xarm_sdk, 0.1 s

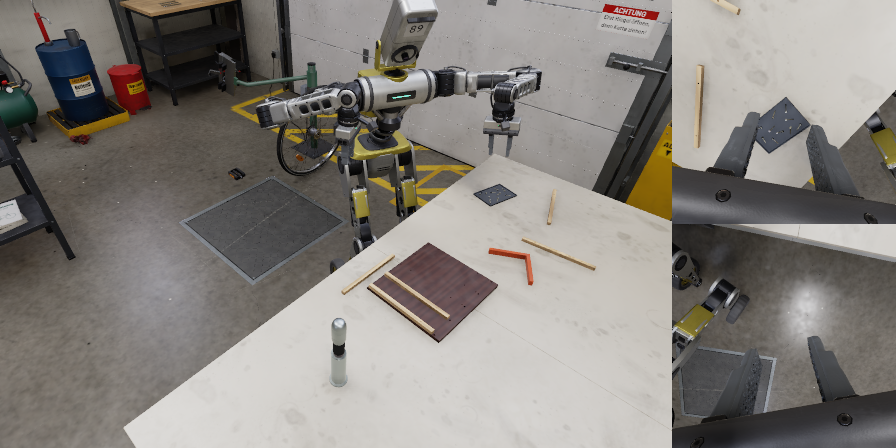R 330 -292 303, -1 0 -100, 76 -65 0, 44. L 420 236 272, 9 11 -99, -70 -70 -14, 44. Base. Camera 1459 -733 1011, -73 26 -63, 33 94 0
right.set_servo_cartesian([329.6, -292.1, 303.4, -179.7, 0.3, 49.8])
right.set_gripper_position(337)
left.set_servo_cartesian([420.3, 236.1, 272.3, -171.8, 0.6, -45.0])
left.set_gripper_position(342)
base.move(0.0, 0.0, 0.0)

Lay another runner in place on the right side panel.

right.set_servo_cartesian([329.4, -291.8, 303.5, -179.8, 0.3, 49.8])
left.set_servo_cartesian([437.6, 272.0, 241.9, -165.8, 0.6, -44.9])
